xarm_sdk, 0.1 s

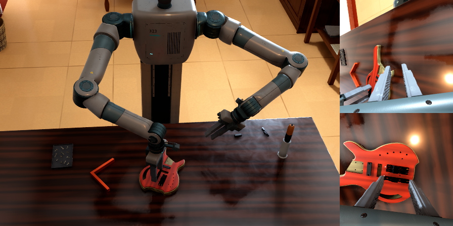R 647 -64 68, 1 2 -100, 91 -41 0, 63. L 491 194 136, -14 -59 -80, -5 81 -59, 28. Base. Camera 1805 -134 1547, -72 7 -69, 8 100 3
right.set_servo_cartesian([647.1, -64.2, 67.8, -179.9, -1.0, 65.6])
right.set_gripper_position(416)
left.set_servo_cartesian([491.0, 194.5, 136.1, -143.7, -8.2, 177.9])
left.set_gripper_position(184)
base.move(0.0, 0.0, 0.0)

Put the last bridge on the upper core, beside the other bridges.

right.set_servo_cartesian([650.2, -63.7, 54.8, -180.7, 0.1, 64.9])
right.set_gripper_position(349)
left.set_servo_cartesian([463.6, 258.5, 123.9, -151.3, -8.5, 182.0])
base.move(0.0, -0.1, 0.0)
